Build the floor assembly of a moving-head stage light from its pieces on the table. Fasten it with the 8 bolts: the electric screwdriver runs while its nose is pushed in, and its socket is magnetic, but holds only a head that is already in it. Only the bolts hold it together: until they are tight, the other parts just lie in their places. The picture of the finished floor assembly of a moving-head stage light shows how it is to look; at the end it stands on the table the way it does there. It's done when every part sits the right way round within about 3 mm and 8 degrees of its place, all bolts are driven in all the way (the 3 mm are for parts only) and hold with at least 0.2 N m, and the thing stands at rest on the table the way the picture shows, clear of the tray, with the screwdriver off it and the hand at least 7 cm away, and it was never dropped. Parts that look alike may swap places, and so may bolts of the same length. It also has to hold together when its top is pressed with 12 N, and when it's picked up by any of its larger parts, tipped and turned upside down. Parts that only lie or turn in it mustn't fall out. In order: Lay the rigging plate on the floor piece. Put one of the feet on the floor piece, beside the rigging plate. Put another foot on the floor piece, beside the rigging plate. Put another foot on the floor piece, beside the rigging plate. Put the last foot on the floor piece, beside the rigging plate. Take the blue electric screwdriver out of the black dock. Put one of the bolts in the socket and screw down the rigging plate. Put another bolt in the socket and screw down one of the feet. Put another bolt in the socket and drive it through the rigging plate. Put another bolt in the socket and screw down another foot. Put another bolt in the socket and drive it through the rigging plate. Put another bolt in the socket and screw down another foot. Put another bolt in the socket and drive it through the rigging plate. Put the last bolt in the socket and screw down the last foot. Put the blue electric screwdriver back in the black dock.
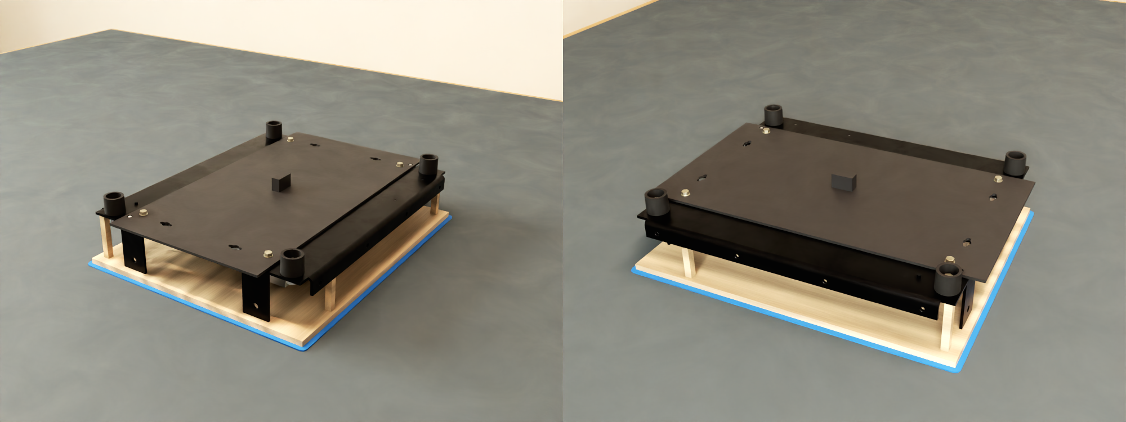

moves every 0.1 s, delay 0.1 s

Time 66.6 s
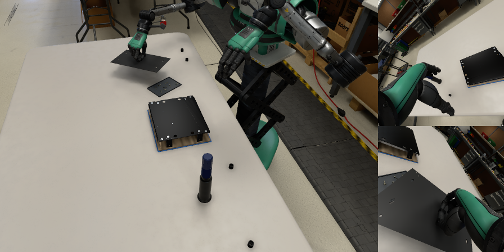C542 R438677567497600494458493409000t518538606i519557608m506545563r490543556l478542551e497639660 L537614455500600500584500554096t515512623i521394624m504394625r487393622l472396602e627614455

R517494456
R517495458500501501500
R518495458500503501500t504522484i505479484
R518495457500506500500
R518495457499508500500
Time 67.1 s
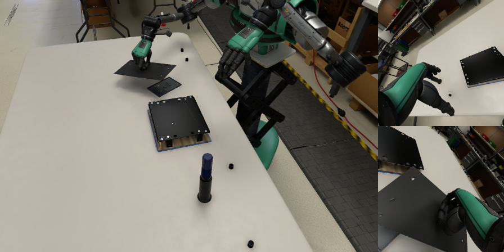C542 R447676545496600494454493411000t517538606i518557608m506545563r490543556l478542551e493648644 L537614455500600500584500554096t515512623i521394624m504394625r487393622l472396602e627614455

R517495457499509500500i505479484
R517494457500511501500
R517494457500513501500
R518494458500514500500
R518494460500514500500
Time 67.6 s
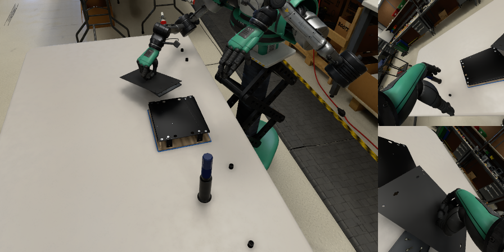C542 R456674520495600495435493424000t519538607i519556608m506545563r490543556l478542551e493655622 L537614455500600500584500554096t515512623i521394624m504394625r487393622l472396602e627614455

R519494461500515501500
R520495462500515501500
R521495463499515500500
R523495463500515500500e508497456
R525495463500515500500e504491458
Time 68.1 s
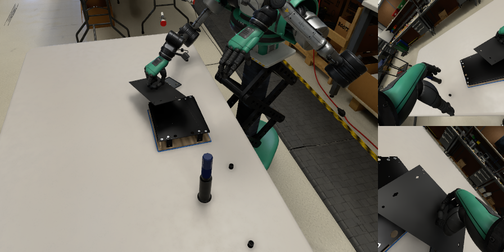C542 R467673501494600496417493445000t519538607i519556608m506545563r490543556l478542551e497656599 L537614455500600500584500554096t515512623i521394624m504394625r487393622l472396602e627614455

R526496464500515501500
R527498465500514501500e513490458
R529498467500513500500e514488460 L501499501
R527498469500511500500e508482464
R524500473500510500500e505479470
